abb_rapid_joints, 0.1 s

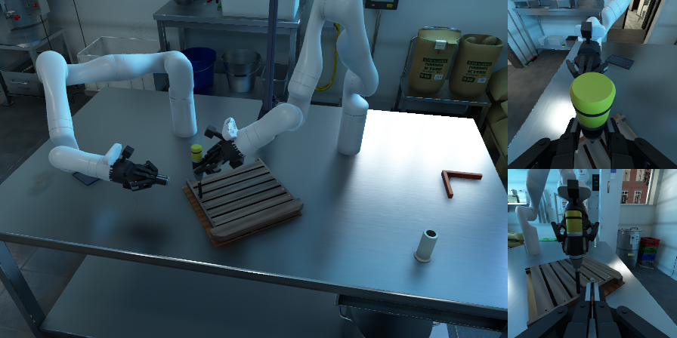R joints -54 82 -52 89 -24 64 129, 520 -243 126, 0 99 -11, 100 0 0, 2. L joints 24 40 -4 107 -95 40 -40, 482 -122 167, 10 -81 -57, -99 -12 0, 31. Camera 1415 219 914, -78 -15 -61, -19 98 0
T_ROB_R: MoveAbsJ [-54.0,82.1,-51.6,88.9,-24.0,63.5,129.3], vmax, fine, tool0;
T_ROB_R: g_MoveTo 1.6;
T_ROB_L: MoveAbsJ [24.1,40.1,-4.5,107.3,-95.3,40.4,-40.3], vmax, fine, tool0;
T_ROB_L: g_MoveTo 31.4;

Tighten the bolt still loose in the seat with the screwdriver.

T_ROB_R: g_MoveTo 0.0;
T_ROB_L: MoveAbsJ [24.1,40.7,-4.4,107.3,-95.0,40.3,-40.6], vmax, fine, tool0;
T_ROB_L: g_MoveTo 0.4;
